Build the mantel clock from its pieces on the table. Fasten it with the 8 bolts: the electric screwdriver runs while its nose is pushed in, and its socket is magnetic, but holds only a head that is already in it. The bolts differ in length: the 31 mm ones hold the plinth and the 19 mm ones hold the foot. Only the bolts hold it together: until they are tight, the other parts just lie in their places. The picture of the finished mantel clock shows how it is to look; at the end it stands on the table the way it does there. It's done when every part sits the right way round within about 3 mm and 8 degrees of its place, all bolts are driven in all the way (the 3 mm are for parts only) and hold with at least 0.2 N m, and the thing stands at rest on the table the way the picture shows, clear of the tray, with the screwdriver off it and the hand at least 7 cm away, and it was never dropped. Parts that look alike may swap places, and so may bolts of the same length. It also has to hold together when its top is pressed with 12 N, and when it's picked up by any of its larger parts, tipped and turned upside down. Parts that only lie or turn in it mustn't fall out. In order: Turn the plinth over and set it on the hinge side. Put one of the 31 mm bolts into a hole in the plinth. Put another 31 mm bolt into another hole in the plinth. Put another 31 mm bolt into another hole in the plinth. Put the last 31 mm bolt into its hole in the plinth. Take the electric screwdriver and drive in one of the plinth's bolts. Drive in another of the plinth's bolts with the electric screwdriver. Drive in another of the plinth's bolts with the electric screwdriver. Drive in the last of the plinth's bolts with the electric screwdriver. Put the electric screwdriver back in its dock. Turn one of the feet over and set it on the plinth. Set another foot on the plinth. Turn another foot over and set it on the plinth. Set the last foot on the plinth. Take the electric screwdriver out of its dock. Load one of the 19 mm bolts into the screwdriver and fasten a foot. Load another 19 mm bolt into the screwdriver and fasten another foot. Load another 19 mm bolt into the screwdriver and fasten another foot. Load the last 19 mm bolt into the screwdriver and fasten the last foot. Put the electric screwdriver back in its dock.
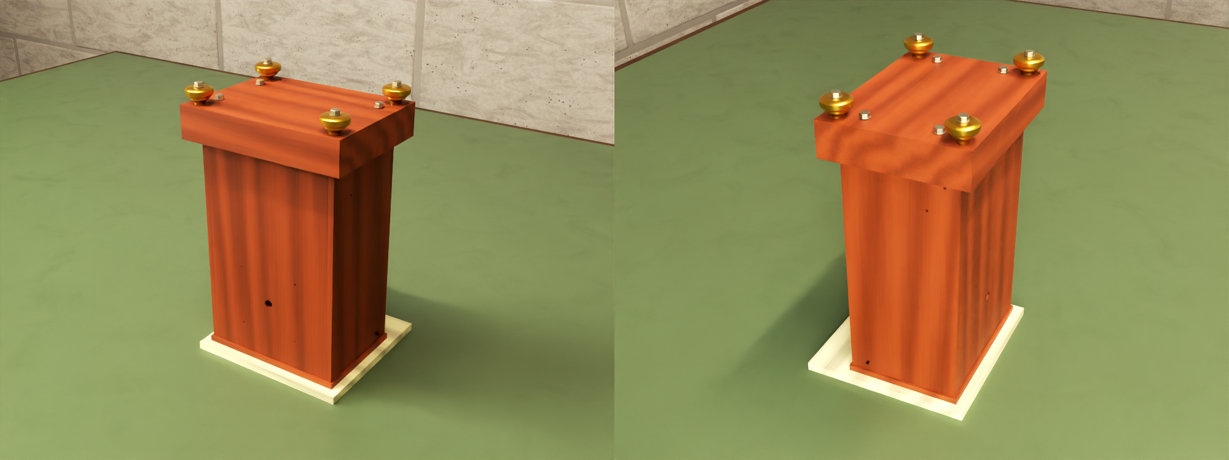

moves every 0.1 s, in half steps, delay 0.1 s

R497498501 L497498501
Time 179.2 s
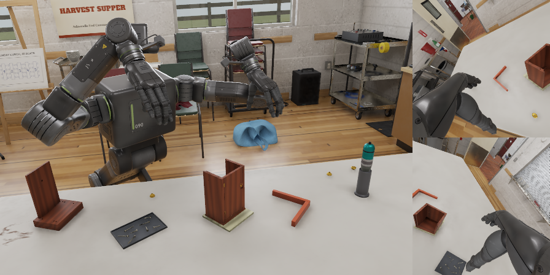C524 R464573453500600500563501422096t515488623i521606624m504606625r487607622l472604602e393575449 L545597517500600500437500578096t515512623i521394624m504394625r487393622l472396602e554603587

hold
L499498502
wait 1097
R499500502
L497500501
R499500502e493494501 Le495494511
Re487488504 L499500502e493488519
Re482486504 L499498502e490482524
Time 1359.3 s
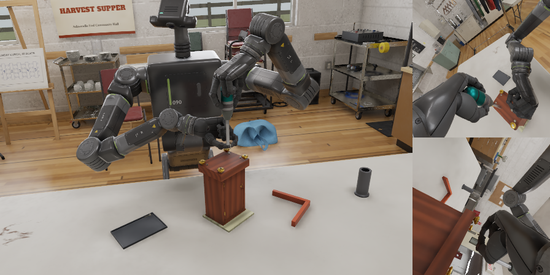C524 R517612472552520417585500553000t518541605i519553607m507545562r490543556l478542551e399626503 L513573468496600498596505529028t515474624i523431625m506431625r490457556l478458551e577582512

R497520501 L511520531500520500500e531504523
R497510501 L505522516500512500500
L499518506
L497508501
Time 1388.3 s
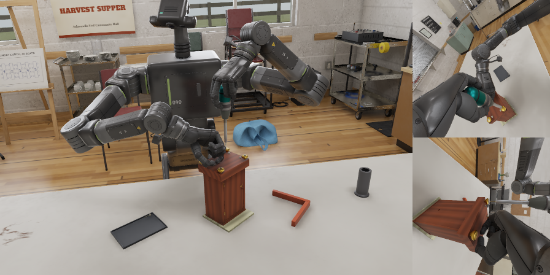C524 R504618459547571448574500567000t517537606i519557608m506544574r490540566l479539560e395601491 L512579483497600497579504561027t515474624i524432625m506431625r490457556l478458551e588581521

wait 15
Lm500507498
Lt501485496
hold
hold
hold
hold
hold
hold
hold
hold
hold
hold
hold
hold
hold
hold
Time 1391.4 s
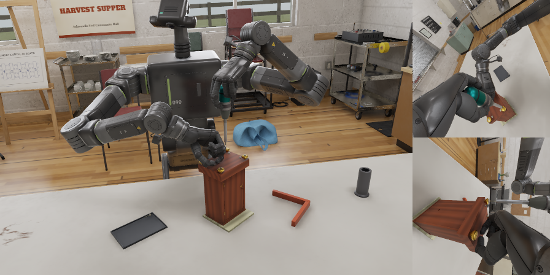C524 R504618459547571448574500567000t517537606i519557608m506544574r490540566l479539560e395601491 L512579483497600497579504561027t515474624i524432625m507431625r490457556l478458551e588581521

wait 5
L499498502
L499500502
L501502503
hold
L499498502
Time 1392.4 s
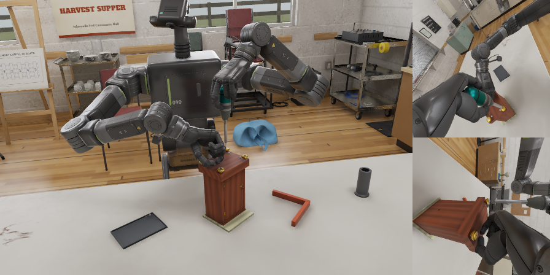C524 R504618459547571448574500567000t517537606i519557608m506544574r490540566l479539560e395601491 L512580483497600497579504561027t515474624i524432625m507431625r490457556l478458551e588582521

L497498501
hold
L499500502
L498502504
L499496502
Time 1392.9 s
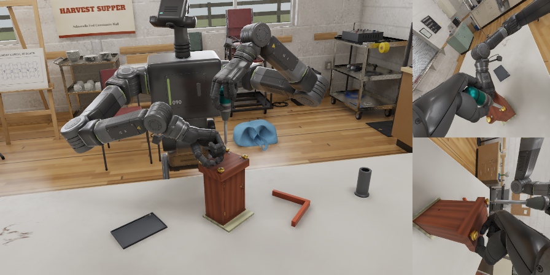C524 R504618459547571448574500567000t517537606i519557608m506544574r490540566l479539560e395601491 L512580483497600497579504561027t515474624i524432625m507431625r490457556l478458551e588582521

L499496502
hold
hold
hold
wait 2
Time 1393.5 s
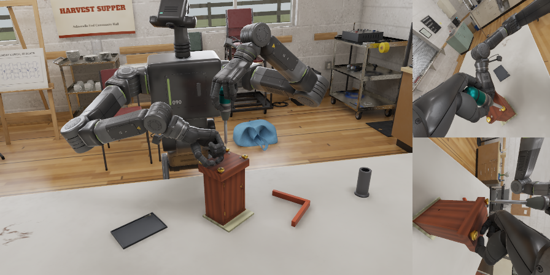C524 R504618459547571448574500567000t517537606i519557608m506544574r490540566l479539560e395601491 L512580483497600497579504561027t515474624i524432625m507431625r490457556l478458551e588582521

L498496504
L498492504
hold
L497492501
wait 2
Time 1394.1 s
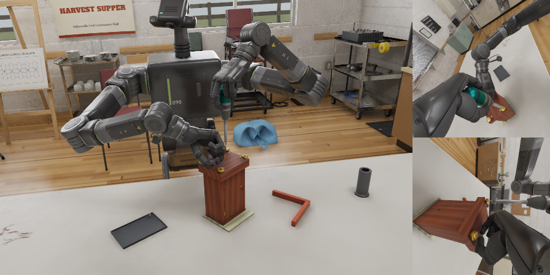C524 R504618459547571448574500567000t517537606i519557608m506544574r490540566l479539560e395601491 L512579483497600497579504561027t515474624i524432625m507431625r490457556l478458551e588582521

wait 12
Lt502485496
hold
hold
hold
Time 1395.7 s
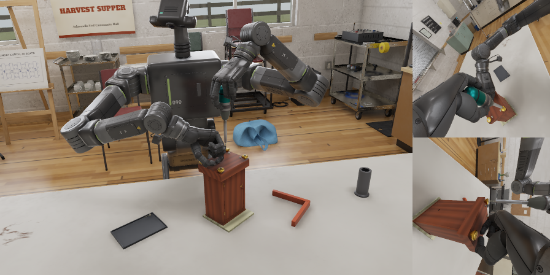C524 R504618459547571448574500567000t517537606i519557608m506544574r490540566l479539560e395601491 L512579483497600497579504561027t516474624i524432625m507431625r490457556l478458551e588582521

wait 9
L502498501t501485496
hold
hold
L499498502
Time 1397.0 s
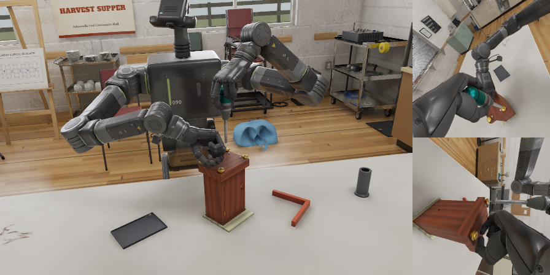C524 R504618459547571448574500567000t517537606i519557608m506544574r490540566l479539560e395601491 L512580483497600497579504561027t516474624i524432625m507431625r490457556l478458551e588582521

L499500502
L498500504
hold
L499500502
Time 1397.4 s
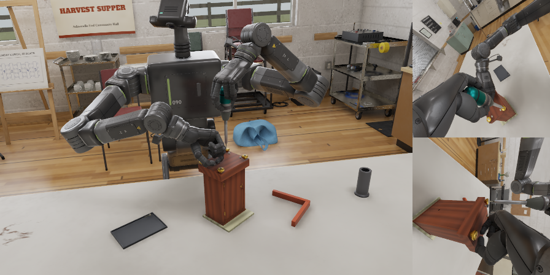C524 R504618459547571448574500567000t517537606i519557608m506544574r490540566l479539560e395601491 L512580483497600497579504561027t516474624i524432625m507431625r490457556l478458551e588582521

L499504502
L499496502
hold
hold
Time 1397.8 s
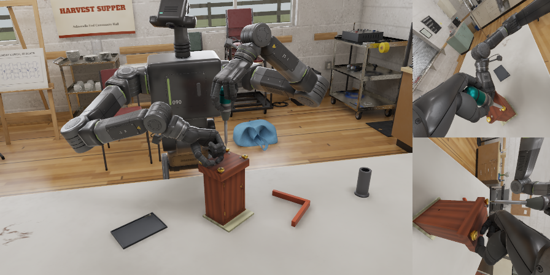C524 R504618459547571448574500567000t517537606i519557608m506544574r490540566l479539560e395601491 L512580483497600497579504561027t516474624i524432625m507431625r490457556l478458551e588582521

hold
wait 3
L497496501
L499492502
L499492502
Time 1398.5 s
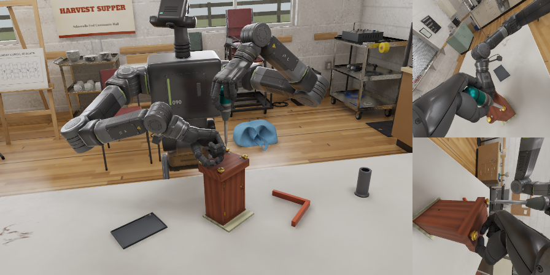C524 R504618459547571448574500567000t517537606i519557608m506544574r490540566l479539560e395601491 L512580483497600497579504561027t516474624i524432625m507431625r490457556l478458551e588582521

hold
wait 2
Lt500486496
hold
hold
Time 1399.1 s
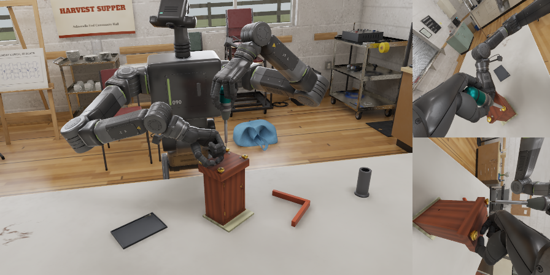C524 R504618459547571448574500567000t517537606i519557608m506544574r490540566l479539560e395601491 L512579483497600497579504561027t515474624i524432625m507431625r490457556l478458551e588582521

hold
hold
Lt502485496
hold
hold
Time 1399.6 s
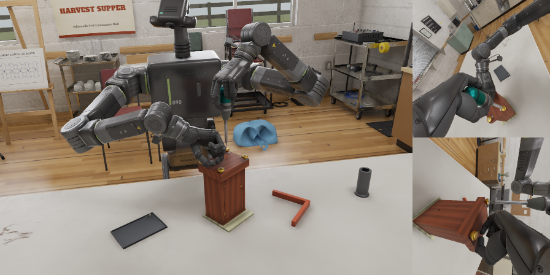C524 R504618459547571448574500567000t517537606i519557608m506544574r490540566l479539560e395601491 L512579483497600497579504561027t515474624i524432625m507431625r490457556l478458551e588582521

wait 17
L499498502
hold
L499500502
hold
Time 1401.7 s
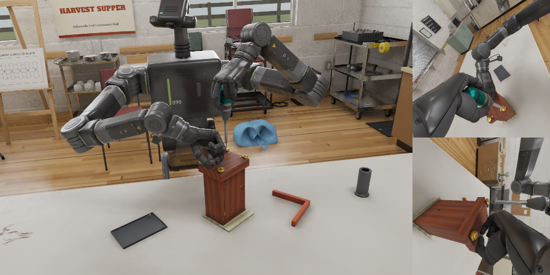C524 R504618459547571448574500567000t517537606i519557608m506544574r490540566l479539560e395601491 L512580483497600497579504561027t515474624i524432625m507431625r490457556l478458551e588582521

hold
L499498502
L499502502
L498504504
